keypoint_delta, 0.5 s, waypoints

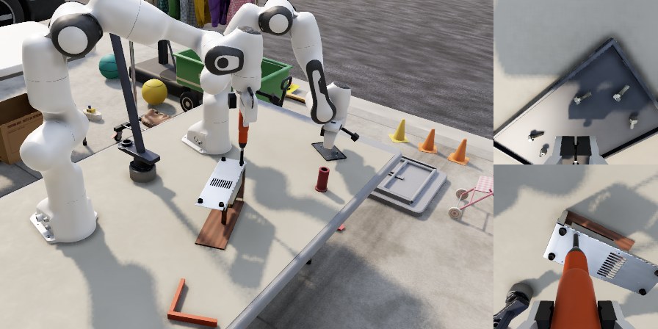R 32 660 1330, 1 100 0, 20 0 -98, 35. L 427 980 1760, 1 100 1, -36 1 -93, 2. Camera 1012, 3 53 85, 100 -6 0

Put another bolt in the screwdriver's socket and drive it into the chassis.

R500501500507500466493500534 L497488494499499502496500494
